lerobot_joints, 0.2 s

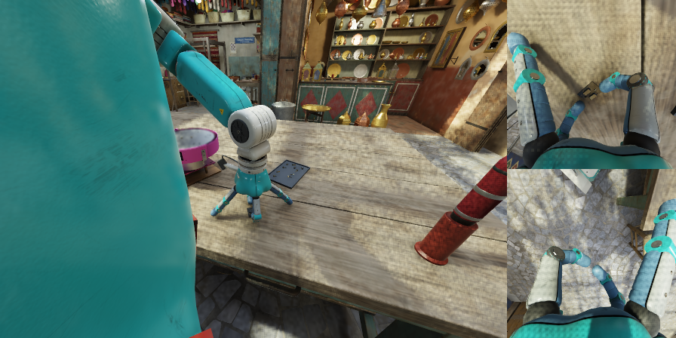R joints 67 70 -48 123 97 -101 73, 375 -272 279, 0 0 -100, 100 -9 0, 8, tips 0 -11 111, 96 0 109, 0 11 111, -96 0 108. L joints 43 77 -83 128 -125 62 140, 272 345 5, 0 1 -100, 32 95 0, 33, tips 0 23 111, 94 0 111, 0 -23 111, -96 0 108. Torso joints 460. Base. Head 60 32. Camera 121 78 315, 42 74 -52, 87 -50 0
{"right_j1.pos": 67.4, "right_j2.pos": 69.9, "right_j3.pos": -48.1, "right_j4.pos": 122.9, "right_j5.pos": 97.3, "right_j6.pos": -101.0, "right_j7.pos": 72.8, "right_grip.pos": 6, "right_thumb_x.pos": 0.0, "right_thumb_y.pos": -10.6, "right_thumb_z.pos": 110.7, "right_index_x.pos": 96.1, "right_index_y.pos": 0.0, "right_index_z.pos": 108.5, "right_middle_x.pos": 0.0, "right_middle_y.pos": 10.6, "right_middle_z.pos": 110.6, "right_ring_x.pos": -96.4, "right_ring_y.pos": 0.0, "right_ring_z.pos": 108.3, "left_j1.pos": 42.6, "left_j2.pos": 77.3, "left_j3.pos": -82.9, "left_j4.pos": 127.9, "left_j5.pos": -124.6, "left_j6.pos": 61.7, "left_j7.pos": 140.2, "left_grip.pos": 26, "left_thumb_x.pos": 0.0, "left_thumb_y.pos": 23.3, "left_thumb_z.pos": 111.0, "left_index_x.pos": 93.6, "left_index_y.pos": 0.0, "left_index_z.pos": 110.9, "left_middle_x.pos": 0.0, "left_middle_y.pos": -23.3, "left_middle_z.pos": 111.1, "left_ring_x.pos": -96.1, "left_ring_y.pos": 0.0, "left_ring_z.pos": 108.4, "t1.pos": 460.0, "forward.pos": 0.0, "left.pos": 0.0, "turn_left.pos": 0.0, "pan.pos": 60.1, "tilt.pos": 31.6}

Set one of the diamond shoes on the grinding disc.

{"right_j1.pos": 67.4, "right_j2.pos": 69.9, "right_j3.pos": -48.1, "right_j4.pos": 123.0, "right_j5.pos": 97.3, "right_j6.pos": -101.0, "right_j7.pos": 72.8, "right_grip.pos": 6, "right_thumb_x.pos": 0.0, "right_thumb_y.pos": -10.7, "right_thumb_z.pos": 110.7, "right_index_x.pos": 96.6, "right_index_y.pos": 0.0, "right_index_z.pos": 108.9, "right_middle_x.pos": 0.0, "right_middle_y.pos": 11.1, "right_middle_z.pos": 110.6, "right_ring_x.pos": -96.5, "right_ring_y.pos": 0.0, "right_ring_z.pos": 108.2, "left_j1.pos": 42.2, "left_j2.pos": 76.7, "left_j3.pos": -83.0, "left_j4.pos": 127.7, "left_j5.pos": -125.2, "left_j6.pos": 61.8, "left_j7.pos": 140.6, "left_grip.pos": 26, "left_thumb_x.pos": 0.0, "left_thumb_y.pos": 23.5, "left_thumb_z.pos": 110.8, "left_index_x.pos": 97.2, "left_index_y.pos": 0.0, "left_index_z.pos": 107.4, "left_middle_x.pos": 0.0, "left_middle_y.pos": -23.6, "left_middle_z.pos": 111.2, "left_ring_x.pos": -96.4, "left_ring_y.pos": 0.0, "left_ring_z.pos": 108.1, "t1.pos": 460.0, "forward.pos": 0.1, "left.pos": 0.0, "turn_left.pos": 0.0, "pan.pos": 60.0, "tilt.pos": 31.6}
